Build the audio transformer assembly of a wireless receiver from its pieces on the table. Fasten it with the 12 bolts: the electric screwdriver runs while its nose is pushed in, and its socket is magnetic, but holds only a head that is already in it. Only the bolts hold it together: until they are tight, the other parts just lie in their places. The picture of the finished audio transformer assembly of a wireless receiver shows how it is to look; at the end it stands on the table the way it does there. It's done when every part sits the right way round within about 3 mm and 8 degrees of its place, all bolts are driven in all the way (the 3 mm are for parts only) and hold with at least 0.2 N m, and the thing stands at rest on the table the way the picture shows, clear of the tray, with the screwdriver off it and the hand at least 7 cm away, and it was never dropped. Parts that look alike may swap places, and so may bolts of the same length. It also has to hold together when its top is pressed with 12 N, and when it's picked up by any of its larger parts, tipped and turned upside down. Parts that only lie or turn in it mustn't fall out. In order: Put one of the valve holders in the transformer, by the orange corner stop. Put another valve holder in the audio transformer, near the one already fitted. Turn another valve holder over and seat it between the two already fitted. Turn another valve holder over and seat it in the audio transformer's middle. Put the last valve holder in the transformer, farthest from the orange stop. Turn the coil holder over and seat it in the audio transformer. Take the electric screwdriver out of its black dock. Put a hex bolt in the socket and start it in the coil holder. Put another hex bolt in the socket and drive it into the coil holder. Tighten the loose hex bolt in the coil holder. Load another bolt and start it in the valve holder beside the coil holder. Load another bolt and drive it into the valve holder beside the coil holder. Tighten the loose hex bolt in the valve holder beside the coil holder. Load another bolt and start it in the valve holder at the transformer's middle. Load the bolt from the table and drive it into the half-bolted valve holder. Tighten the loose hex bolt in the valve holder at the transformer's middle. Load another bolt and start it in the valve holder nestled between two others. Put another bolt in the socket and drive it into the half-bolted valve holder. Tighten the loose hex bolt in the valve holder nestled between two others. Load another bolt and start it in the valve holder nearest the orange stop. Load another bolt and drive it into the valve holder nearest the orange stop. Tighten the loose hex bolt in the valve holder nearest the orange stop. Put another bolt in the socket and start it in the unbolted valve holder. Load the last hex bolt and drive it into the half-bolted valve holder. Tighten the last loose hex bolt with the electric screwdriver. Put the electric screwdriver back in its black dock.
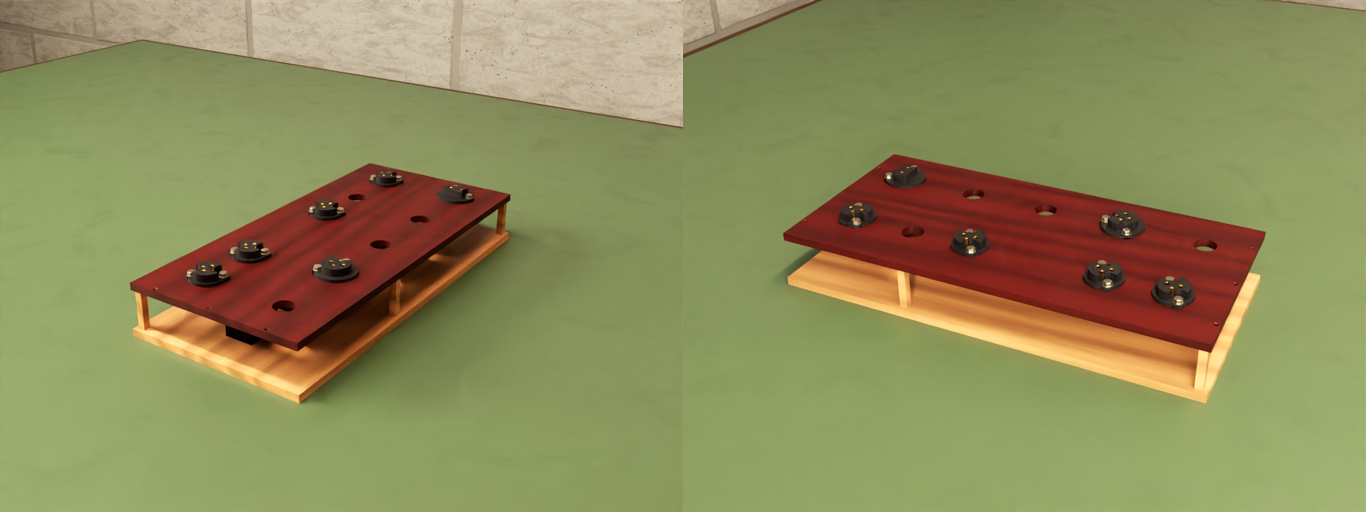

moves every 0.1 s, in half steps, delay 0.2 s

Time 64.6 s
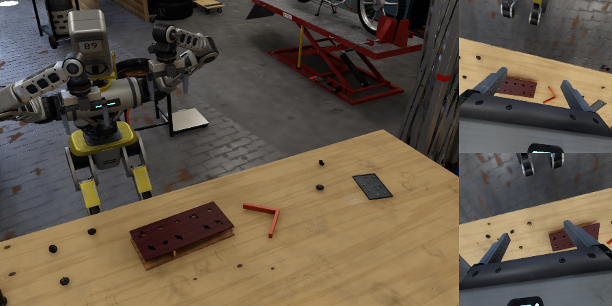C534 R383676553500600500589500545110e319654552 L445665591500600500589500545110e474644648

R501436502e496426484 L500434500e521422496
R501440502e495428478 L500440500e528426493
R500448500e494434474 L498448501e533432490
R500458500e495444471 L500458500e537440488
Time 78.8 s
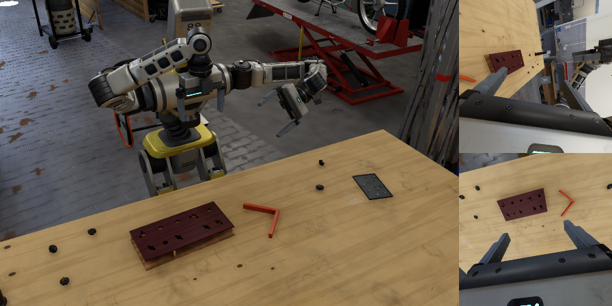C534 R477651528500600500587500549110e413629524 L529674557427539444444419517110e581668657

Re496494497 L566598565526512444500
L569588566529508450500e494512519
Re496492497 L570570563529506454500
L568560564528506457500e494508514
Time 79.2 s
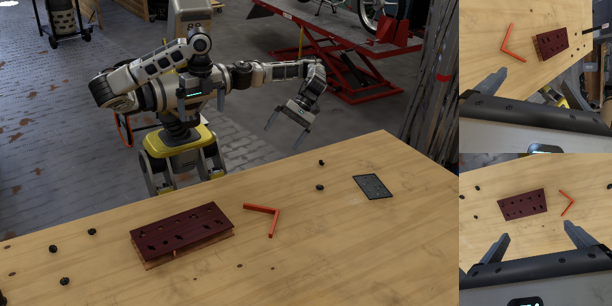C534 R477651528500600500587500549110e413629524 L542699571448576462415448512110e580670662

Re498494496 L564544560525504461500
L559538555524502468500e495508512
Re498494496 L553524547521502471500
L547520544519502475500e497508508
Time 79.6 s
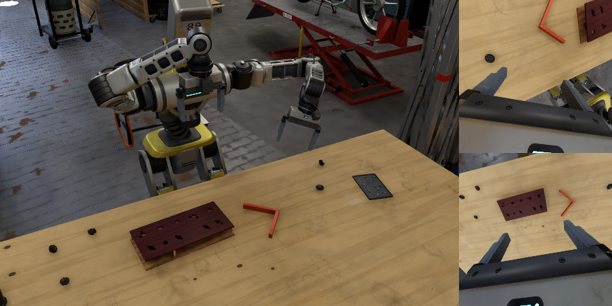C534 R477651528500600500587500548110e413629524 L557713585475595481403476508110e579669666

Re497494499 L539510537516500479500
L529508530514500484500e497508504
Re496494497 L522504521509500487500
L514506515507500492500e499506503
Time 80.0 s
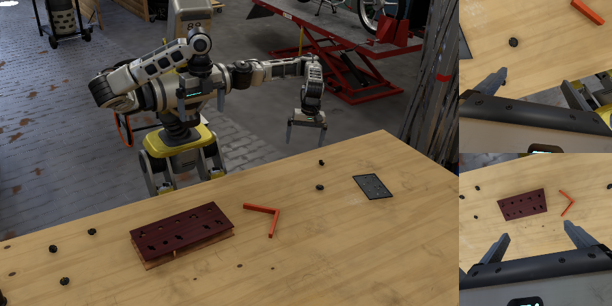C534 R477651528500600500587500548110e413629524 L567717594493600495400493506110e578669669

Re499496498 L508500507
Le500508500
Re499494498
Le500506500
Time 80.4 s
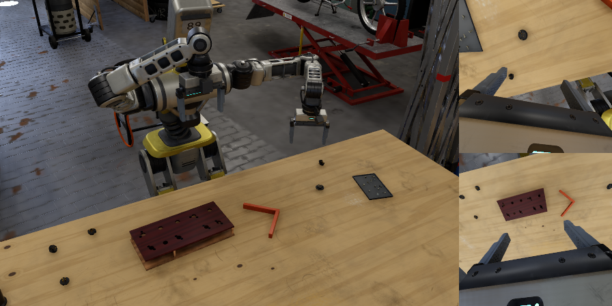C534 R477651528500600500587500549110e413629524 L571718598500600500400500506110e578669669

Re499496498
Le500508500
Re499496498
hold
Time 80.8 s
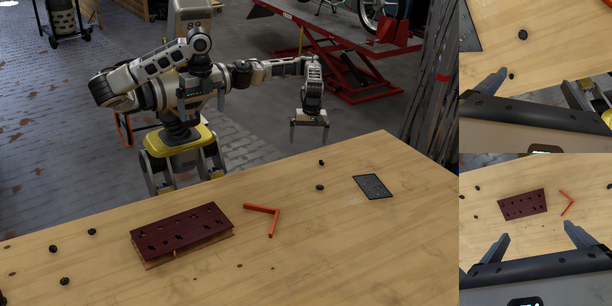C534 R477651528500600500587500548110e413629524 L571718598499600500400499506110e578669669

hold
hold
hold
hold
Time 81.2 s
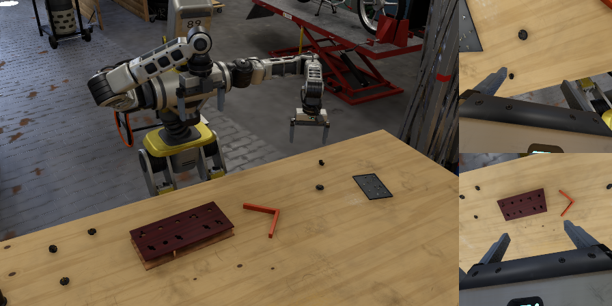C534 R477651528500600500587500548110e413629524 L571718598500600500400500506110e578668669

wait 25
L503502501500498500460
L509508504502494504460
L516514510504488509460
L525522514507480514460
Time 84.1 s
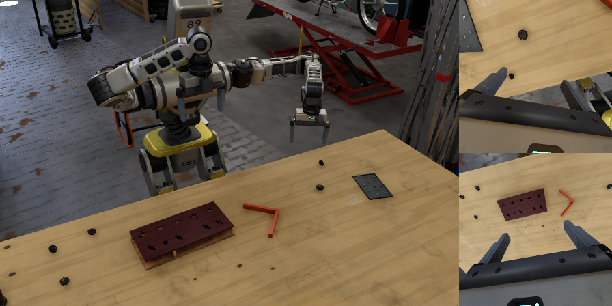C534 R477651528500600500587500548110e413629524 L571718598500600500400500506096e578668669

L535530521512470519470
L543540528516464523500
L549542531522460525500
L554540531524458526500
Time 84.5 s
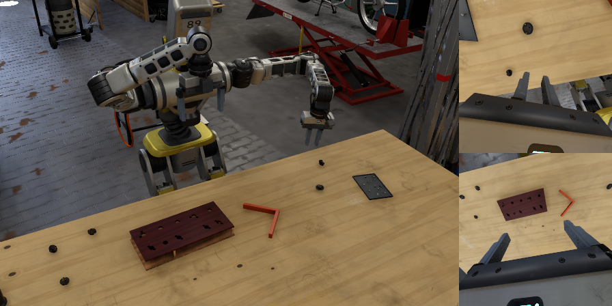C534 R477651528500600500587500548110e413629524 L576722601489599505401489490026e577669670

L556538530525458523500
L552538532527460522500
L552540532531462522500
L552540532533462521500
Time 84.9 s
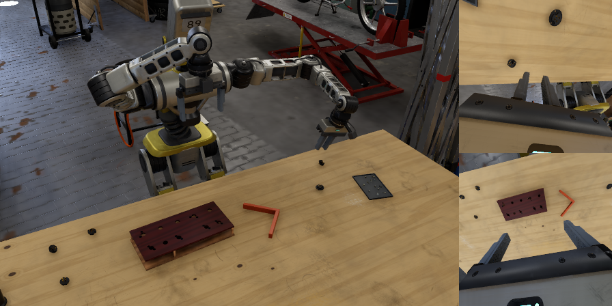C534 R477651528500600500587500548110e413629524 L588731608467593515413476458026e579672666

L547540530533466517500
L534542528530472514500
L519542524524480512500
L502542521517486507500
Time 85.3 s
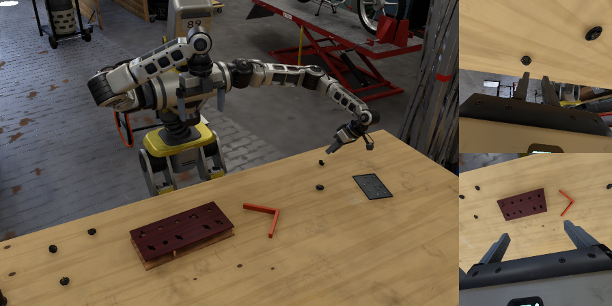C534 R477651528500600500587500548110e413629524 L598740615447581523433476430026e581678654

L487540518511492504500
L479532515
L479526511502500499500
L486518507
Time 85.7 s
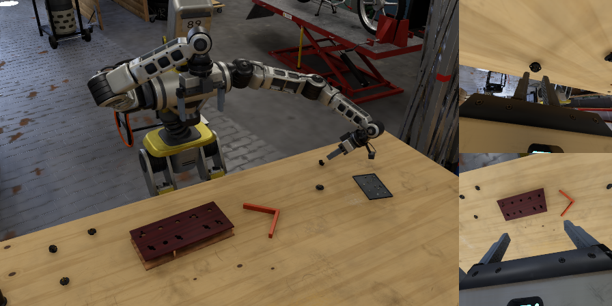C534 R477651528500600500587500548110e413629524 L600748619438574527443482420026e581684648

L492512502
hold
hold
hold
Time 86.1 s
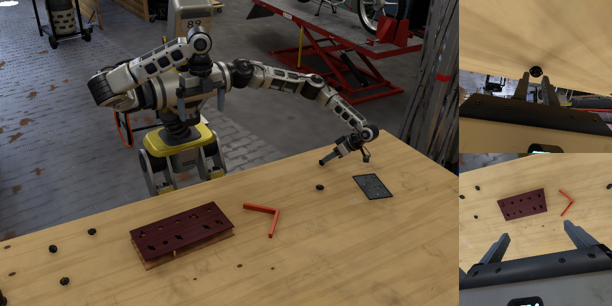C534 R477651528500600500587500548110e413629524 L596753621438574528444483419026e580685650

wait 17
L498502501
L495504503
L493508504499500498500
L491512504
L491514504497500499500
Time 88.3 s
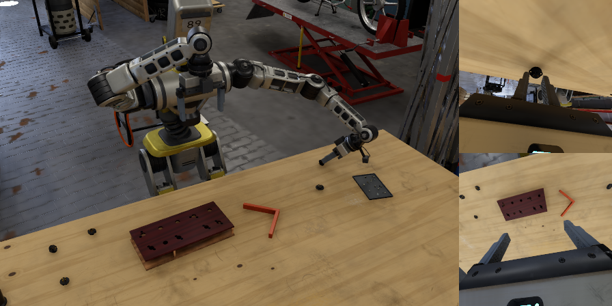C534 R477651528500600500587500548110e413629524 L595754621438574528443483419026e580685651

L492510502
L496506500
L498502501
hold
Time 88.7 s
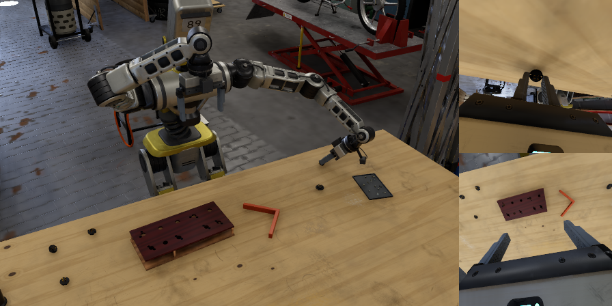C534 R477651528500600500587500548110e413629524 L593756622439575527443482420026e580685653

L500500500
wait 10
L500500500500500500487
hold
hold
hold
hold
hold
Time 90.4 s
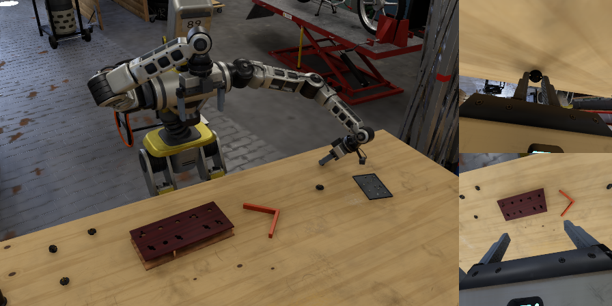C534 R477651528500600500587500548110e413629524 L593756622439575527443482420026e580685653

hold
L500496500
L500492500500500500494
L500478500
